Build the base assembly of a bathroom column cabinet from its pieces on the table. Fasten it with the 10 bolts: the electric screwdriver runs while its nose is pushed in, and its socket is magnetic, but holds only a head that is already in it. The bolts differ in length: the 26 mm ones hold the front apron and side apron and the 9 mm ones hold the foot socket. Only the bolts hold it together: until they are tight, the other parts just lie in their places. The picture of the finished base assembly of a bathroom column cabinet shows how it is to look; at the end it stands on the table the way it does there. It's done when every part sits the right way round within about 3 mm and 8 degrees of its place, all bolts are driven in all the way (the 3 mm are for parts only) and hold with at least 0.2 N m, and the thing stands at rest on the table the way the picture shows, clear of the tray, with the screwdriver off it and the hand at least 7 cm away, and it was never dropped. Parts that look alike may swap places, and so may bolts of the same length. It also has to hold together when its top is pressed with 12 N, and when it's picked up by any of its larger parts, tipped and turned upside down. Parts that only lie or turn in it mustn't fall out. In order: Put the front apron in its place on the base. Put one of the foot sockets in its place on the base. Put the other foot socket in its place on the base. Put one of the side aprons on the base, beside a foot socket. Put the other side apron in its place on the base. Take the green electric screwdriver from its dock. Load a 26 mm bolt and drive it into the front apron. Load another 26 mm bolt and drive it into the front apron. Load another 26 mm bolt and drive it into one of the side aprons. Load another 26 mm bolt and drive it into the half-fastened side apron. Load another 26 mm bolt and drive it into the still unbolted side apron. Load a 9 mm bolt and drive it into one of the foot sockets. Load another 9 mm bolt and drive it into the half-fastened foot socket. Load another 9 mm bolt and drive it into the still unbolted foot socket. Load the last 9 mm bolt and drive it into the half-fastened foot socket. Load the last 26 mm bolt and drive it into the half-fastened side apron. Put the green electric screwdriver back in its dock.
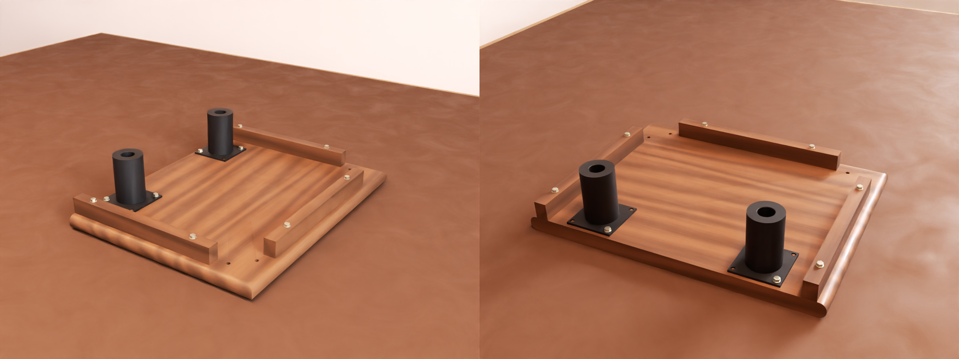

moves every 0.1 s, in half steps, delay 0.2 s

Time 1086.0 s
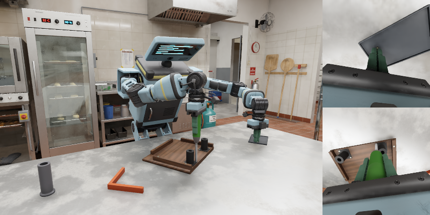C511 R539569457501600499452500412033e475533496 L637606527499600500594500533002e635540603

hold
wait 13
R500506500500498500500 L501496498
R500500500500494500500 L500492500
R500466500 L498480499
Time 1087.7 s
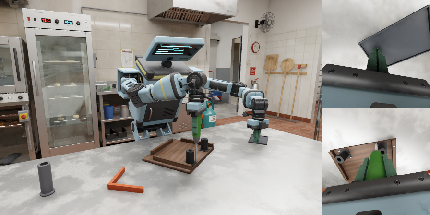C511 R539569457501600499452500412033e475533496 L637607528499600500594500533002e635540603

R500424500 L498468499502498501500
R500420500e509444500 L494460499504492502500
R501448503 L485458504506484505500
R503468512504504497500e495472497 L475462506511474510500
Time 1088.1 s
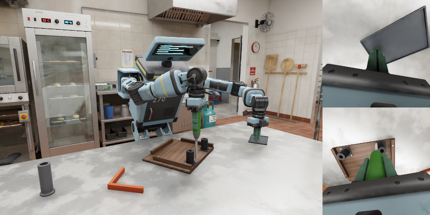C511 R539561457501600500454500411033e476529496 L637602527499600501594500534002e636538604

R507466526505508494500e487474496 L466470506516466512500
R514462545508514488500e477480493 L461478508519460516500
R522466564513520482500e467484490 L456480508519454516500
R527478578517524479500e461496490 L453484510521452517500
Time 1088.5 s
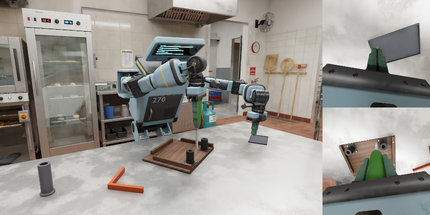C511 R540552460503600501451503413033e475522495 L632594528492599508586503550002e635536601

R529484587520526477500 L452482508520452519500
R530490593520528477500 L453484506517452520500
R535492593521530475500e472534493 L453486506515452519500
R537490594521530475500 L451484505514452522500
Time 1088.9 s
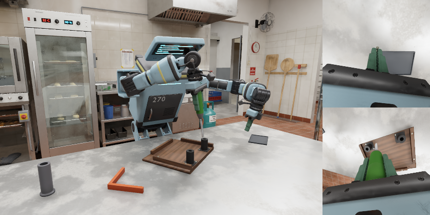C511 R546547476519598510439520423033e467521493 L622590530475595517563503578002e634536598

R534490594521528475500 L452484503510452525500e510508525
R534488594521528475500e490546502 L453480501505452527500
R533488592520528477500 L453482501503452526500
R534490581518526477500 L453482501502452528500
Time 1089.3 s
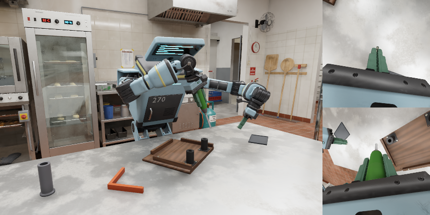C511 R553545496540590518430542442033e462529492 L611587531455588513531502595002e635538601

R531498569516522481500 L453484500502452528500
R528504552511514486500 L455484496501456525500
R525508535507508490500 L455486496501462521500
R519510520504506495500 L461488494501470516500
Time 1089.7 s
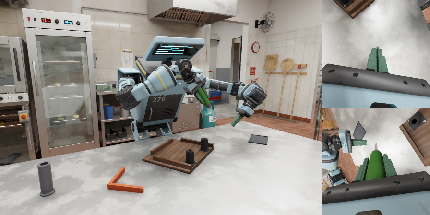C511 R560544514557580520429560463033e462537493 L601583531437577495494502600002e638541611

R511510510 L465492494501478512500
R505506503 L474494494499488506500
L482496496
L490498497499500502500
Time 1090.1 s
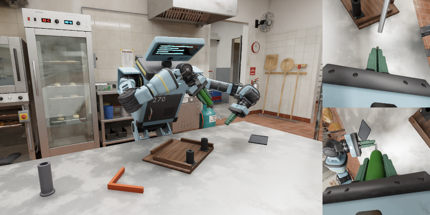C511 R564546519561577520430564469033e464540494 L592580530430569480471498596002e639543617

L496500498
hold
hold
hold
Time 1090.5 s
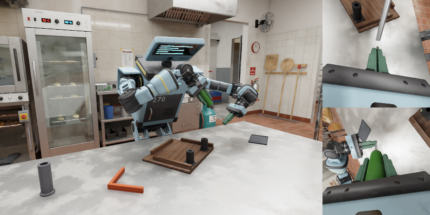C511 R565546519561577520430564469033e464540494 L590580529430568478469498595002e639543617

hold
hold
hold
hold
hold
hold
hold
hold
R500498500
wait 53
L500498500500500500509
L498498499
L496496498
L495492496
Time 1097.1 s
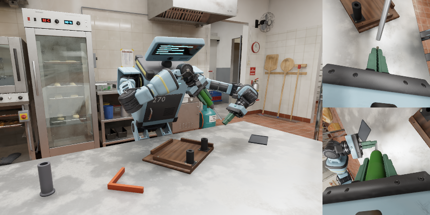C511 R565546519561577520430564469033e464540494 L590579529430568478469498595002e639543617

L495490496
L494492495
L495492496
L497492496
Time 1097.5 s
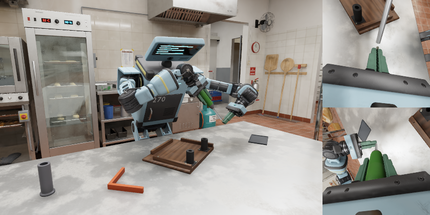C511 R565546519561577520430564469033e464540494 L589578528430568478469498595002e639543616

hold
L498498499
hold
hold
hold
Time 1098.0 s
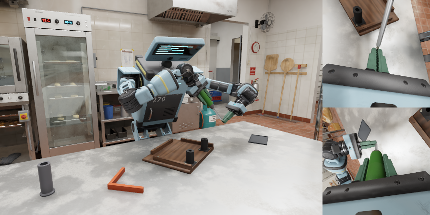C511 R565546519561577520430564469033e464540494 L588577527430568478469498595002e639542616

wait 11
L498498499
L496496498
L496494498
L496494500
L496494500
L496494498
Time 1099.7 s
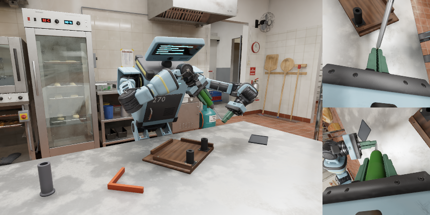C511 R565546519561577520430564469033e464540494 L588576527430568478469498595002e639542615

L495492497
L494492499
L494492499
L494492499
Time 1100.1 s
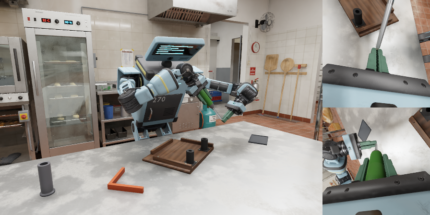C511 R565546519561576520430564469033e464540494 L587575527430568479469498595002e638542615

L492492498
L492490498
L492490498
L490488497
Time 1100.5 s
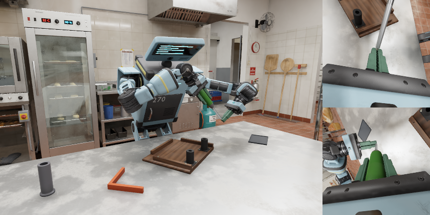C511 R564546519561576520430564469033e464540494 L587575527430569479469498595002e639542615

hold
L492490498
R500498500 L500498500500500500500
hold
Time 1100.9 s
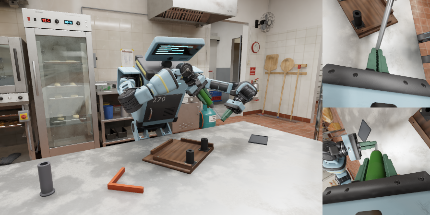C511 R564545519561577520430564469033e464540494 L586574527431569479469498595003e638541614

hold
L498498499499500502500
hold
hold
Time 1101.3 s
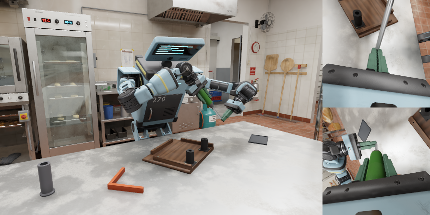C511 R564545519561577520430564469033e464540494 L586574527431569479469498595002e638541614

L497498501
hold
hold
hold
hold
R502502501
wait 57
L498498499499500502514
L496500498499500502509
L498500499
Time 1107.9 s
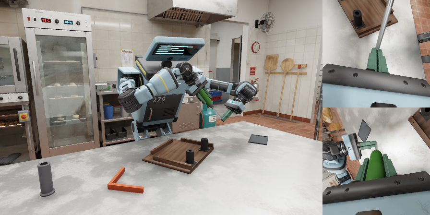C511 R564545519561577520430564469033e464540494 L586574527431569479469498595002e638541614

hold
hold
L505498503
L512494503
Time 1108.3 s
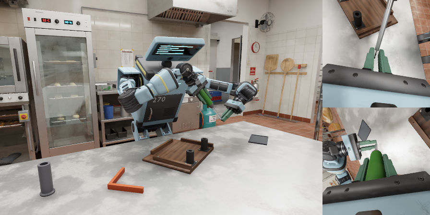C511 R564545519561577520430564469033e464540494 L586574527430568479469498595011e638542614

L518486509499500497500
R499500497499500502500 L524476519502500492500
R499500493497500510500 L530466530505500485500
R500498487494500517500 L534456539508500475500
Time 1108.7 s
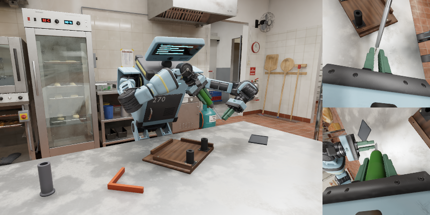C511 R564545519561577520430564469033e464540494 L589572528431569479469499595011e639541615

R500500478490500529500 L536446549511500463500
R500502469488502539500 L538440559515500456500
R499502462484502546500 L537440560516500454500
R498502459483502548500 L535446555514500458500
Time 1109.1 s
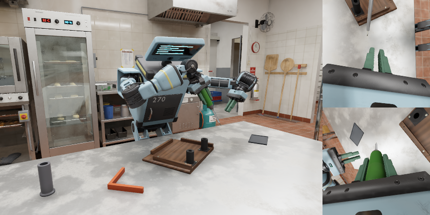C511 R564546515547587515420549466033e469534494 L596561537448584484469499595011e641532620

R499504462484502546500 L526458542511502468500
R498510468485502539500e550442525 L517470528508502479500
R499516475488500530500e532450520 L508484515503500488500e500482500
R497518483493500519500 L502494505503500495500
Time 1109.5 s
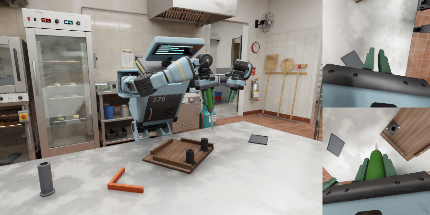C511 R564547507514599504408514463033e483521499 L603551548473596492469499595011e642523622

R498516490497500510500e512486508 L500496500501500498500
R500518496498500504500
R500510500e498492499
R499506502
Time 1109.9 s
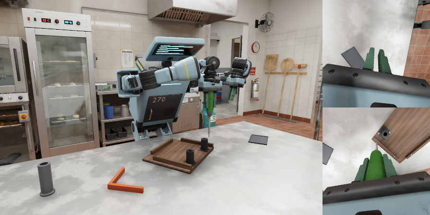C511 R563551503501600499407501463033e488515502 L604549549477597493468500595011e642520622

hold
hold
hold
hold
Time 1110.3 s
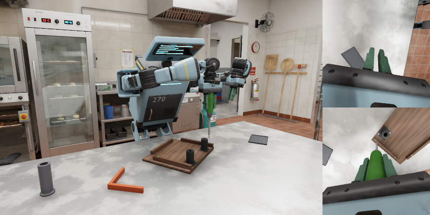C511 R563553503501600499407501463033e488514502 L604549549477597493468499595011e642520622

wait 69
R500500500
R500504500
R500508500
R498510499
R498508499
R500508500
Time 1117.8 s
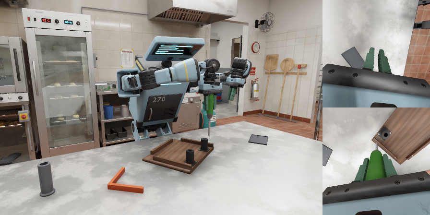C511 R564554503501600499407501463033e488514502 L604549549477597493468499595011e642520622

R500506500499500502500
hold
R500500500
hold
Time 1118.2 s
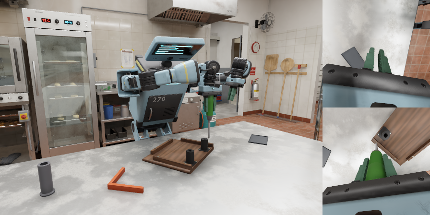C511 R563556503500600499407500463033e487516501 L604549549477597493468499595011e642520622

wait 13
R499502502
R499504502
R498506499
R498508499
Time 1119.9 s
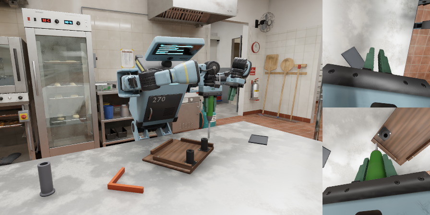C511 R563557503500600499407500463033e487516501 L604549549477597493468499595011e642520622

R499510502
R499510502
R500508500
R500508500
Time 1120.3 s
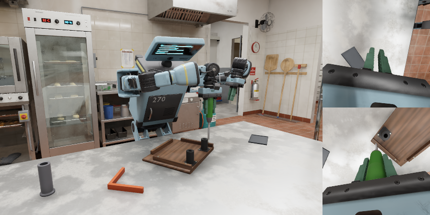C511 R563559503500600499407500463033e487517501 L604549549477597493468499595011e642520622

R500510500
R500510500
R500508500
R500506500
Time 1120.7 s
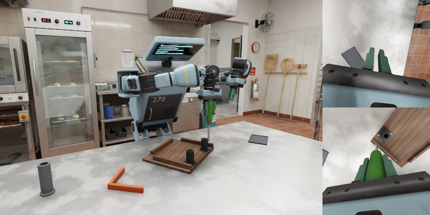C511 R563562503500600499407500463033e487519501 L604549549477597493468499595011e642520622

R500498500
hold
hold
hold
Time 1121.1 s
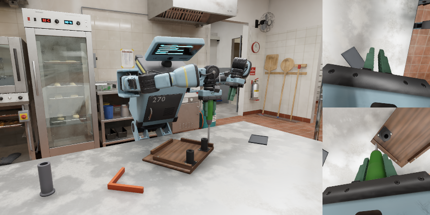C511 R563562503500600499407500463033e487519501 L604549549477597493468499595011e642520622

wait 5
R500500500
R500504500
R500510500
hold
R500508500
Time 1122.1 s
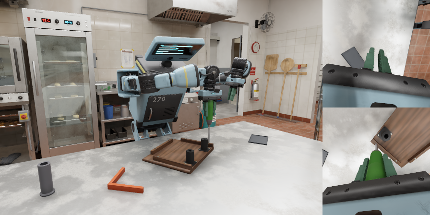C511 R563562503500600499407500463033e487519501 L604549549477597493468500595011e642520622

hold
hold
hold
hold
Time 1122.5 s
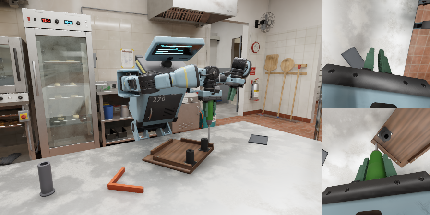C511 R563562503500600499407500463033e487519501 L604549549477597493468500595011e642520622

R500508500e502528501
hold
R500510500
hold
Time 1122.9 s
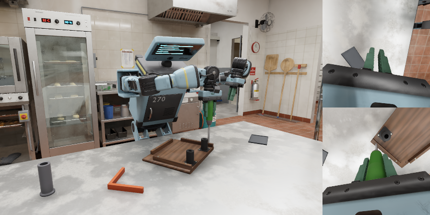C511 R563563503500600499407500463033e487521501 L604549549477597493468500595011e642520622

hold
hold
hold
R498508499
